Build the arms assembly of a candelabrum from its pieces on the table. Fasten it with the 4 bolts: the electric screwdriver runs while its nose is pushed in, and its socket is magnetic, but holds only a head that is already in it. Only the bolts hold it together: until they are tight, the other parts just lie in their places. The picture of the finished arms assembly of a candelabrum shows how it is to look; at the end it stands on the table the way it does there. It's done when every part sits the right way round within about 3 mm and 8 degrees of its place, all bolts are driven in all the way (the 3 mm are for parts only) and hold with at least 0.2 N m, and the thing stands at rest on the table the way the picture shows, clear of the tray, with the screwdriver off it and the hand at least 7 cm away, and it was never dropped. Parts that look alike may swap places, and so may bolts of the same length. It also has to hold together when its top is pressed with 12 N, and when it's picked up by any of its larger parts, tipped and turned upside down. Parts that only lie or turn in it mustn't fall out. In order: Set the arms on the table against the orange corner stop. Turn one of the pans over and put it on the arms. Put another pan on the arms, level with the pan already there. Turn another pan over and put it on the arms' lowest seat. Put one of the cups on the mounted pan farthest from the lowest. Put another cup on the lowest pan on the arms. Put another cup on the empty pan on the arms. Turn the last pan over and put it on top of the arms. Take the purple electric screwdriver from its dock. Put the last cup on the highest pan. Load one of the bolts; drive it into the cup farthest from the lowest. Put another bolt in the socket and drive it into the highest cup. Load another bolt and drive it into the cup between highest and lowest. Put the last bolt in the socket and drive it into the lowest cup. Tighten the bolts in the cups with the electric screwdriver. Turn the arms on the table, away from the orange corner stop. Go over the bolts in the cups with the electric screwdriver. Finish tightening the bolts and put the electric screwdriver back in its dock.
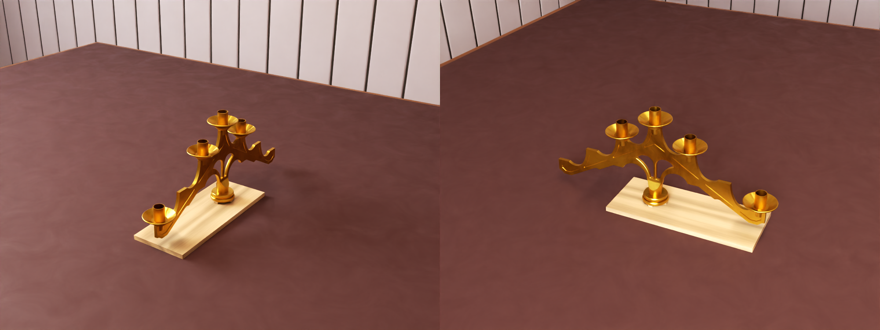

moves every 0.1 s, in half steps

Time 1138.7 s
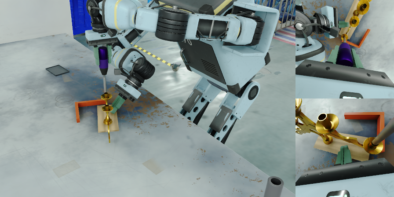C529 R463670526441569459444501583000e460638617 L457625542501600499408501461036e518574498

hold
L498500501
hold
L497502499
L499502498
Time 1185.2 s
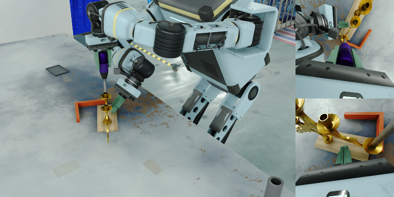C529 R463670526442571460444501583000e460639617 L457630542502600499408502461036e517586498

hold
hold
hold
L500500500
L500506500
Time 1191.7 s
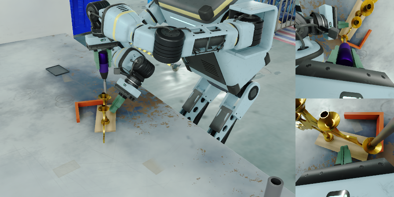C529 R463670526442571460444500583000e460638617 L457630542502600499408501461036e516590498

hold
hold
hold
hold
hold
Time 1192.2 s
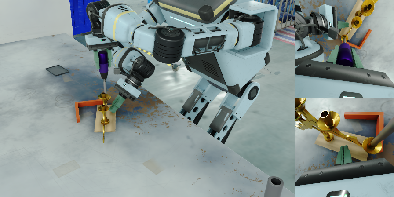C529 R463670526442571460444500583000e460638617 L457630542502600499408501461036e516590498

hold
hold
hold
hold
hold
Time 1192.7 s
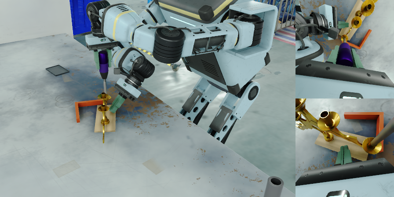C529 R463670526442571460444500583000e460638617 L457630542502600499408501461036e516590498

hold
hold
hold
hold
hold
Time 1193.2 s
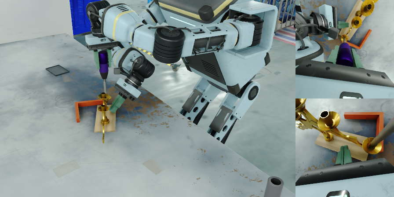C529 R463670526442571460444500583000e460638617 L456630542502600499408501461036e516590498

hold
hold
hold
hold
hold
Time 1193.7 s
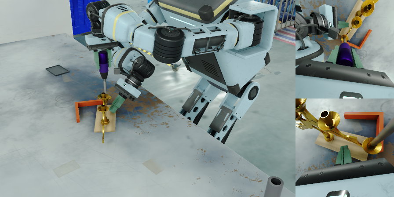C529 R463670526442571460444500583000e460638617 L457630542502600499408501461036e516590498

hold
hold
hold
hold
hold
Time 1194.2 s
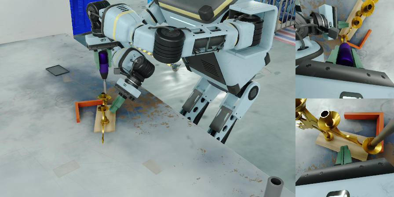C529 R463670526442571460444500583000e460638617 L457630542502600499408501461036e516590498

hold
hold
hold
hold
hold
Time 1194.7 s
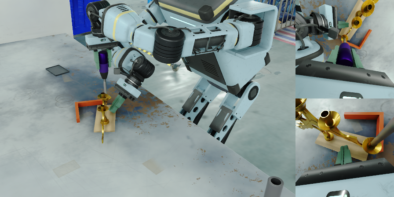C529 R463670526442571460444500583000e460638617 L457630542502600499408501461036e516590498

hold
hold
hold
hold
hold
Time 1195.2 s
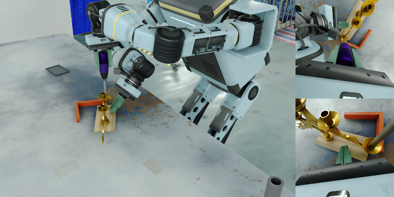C529 R463670526442571460444500583000e460638617 L457630542502600499408501461036e516590498

hold
hold
hold
hold
hold
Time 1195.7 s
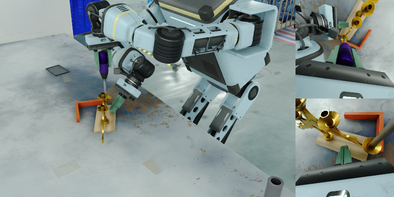C529 R463670526442571460444500583000e460638617 L457630542502600499408501461036e516590498

hold
hold
hold
hold
hold
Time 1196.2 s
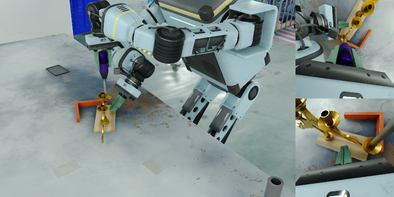C529 R463670526442571460444500583000e460638617 L457630542502600499408501461036e516590498

hold
hold
hold
hold
hold
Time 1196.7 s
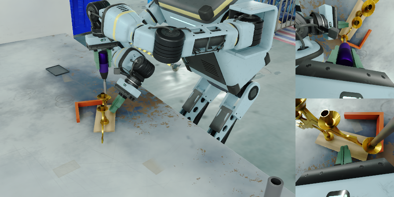C529 R463670526442571460444500583000e460638617 L457630542502600499408501461036e516590498

hold
hold
hold
hold
hold
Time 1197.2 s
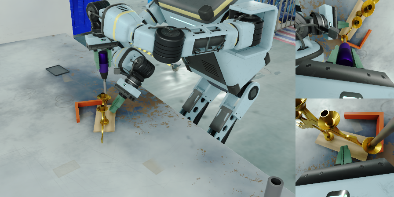C529 R463670526442571460444500583000e460638617 L457630542502600499408501461036e516590498

hold
hold
hold
hold
hold
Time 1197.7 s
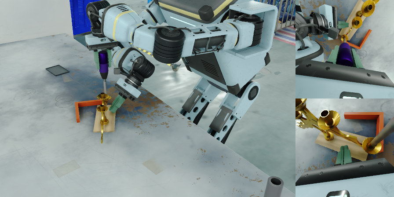C529 R463670526442571460444500583000e460638617 L457630542502600499408501461036e516590498

hold
hold
hold
hold
hold
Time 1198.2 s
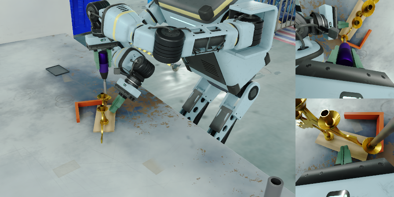C529 R463670526442571460444500583000e460638617 L457630542502600499408501461036e516590498

hold
hold
hold
hold
hold
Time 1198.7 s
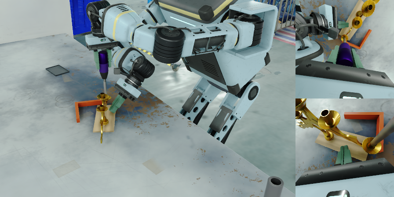C529 R463670526442571460444500583000e460638617 L457630542502600499408501461036e516590498

hold
hold
R498500501
R496500501
R492502501
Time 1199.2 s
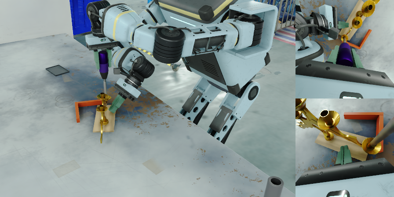C529 R463670527442571460444500583000e460638617 L457630542502600499408501461036e516590498

R492508501
R494510500
R497510499
R497512499
hold
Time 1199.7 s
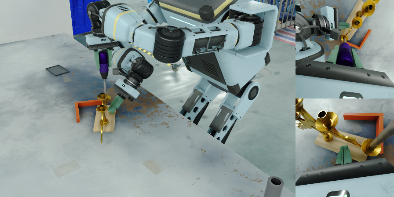C529 R462670527441570460444501583000e460639618 L457630542501600499408501461036e516590498

hold
hold
hold
hold
hold
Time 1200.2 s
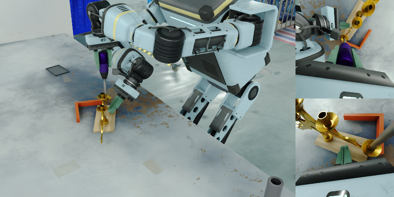C529 R462670526441570459444501583000e460639618 L457630542502600499408501461036e516590498

hold
hold
hold
hold
hold
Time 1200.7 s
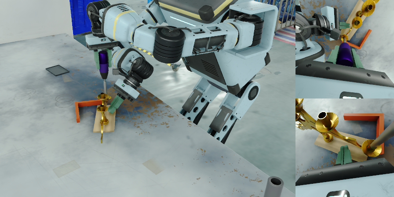C529 R462670526441570459444501583000e460639618 L457630542502600499408501461036e516590498

hold
hold
hold
hold
hold
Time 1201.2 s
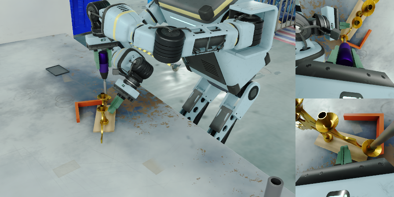C529 R462670526441570459444501583000e460639618 L457630542502600499408501461036e516590498

hold
hold
hold
hold
hold
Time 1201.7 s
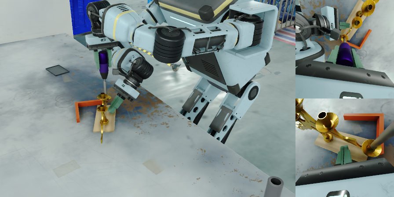C529 R462670526441570459444501583000e460639618 L457630542502600499408501461036e516590498

hold
hold
hold
hold
hold
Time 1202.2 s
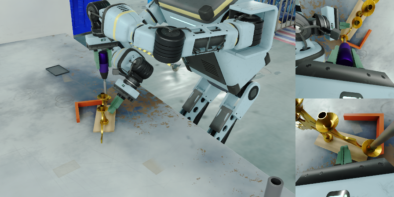C529 R462670526441570459444501583000e460639618 L457630542502600499408501461036e516590498

hold
hold
hold
hold
hold
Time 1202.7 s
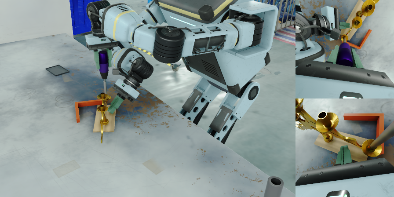C529 R462670526441570459444501583000e460639618 L457630542502600499408501461036e516590498

hold
hold
hold
hold
hold
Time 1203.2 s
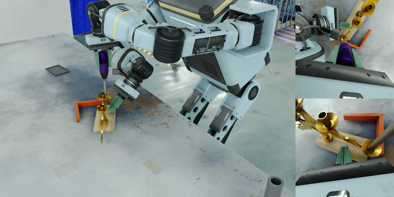C529 R462670526441570459444501583000e460639618 L457630542502600499408501461036e516590498

hold
hold
hold
hold
hold
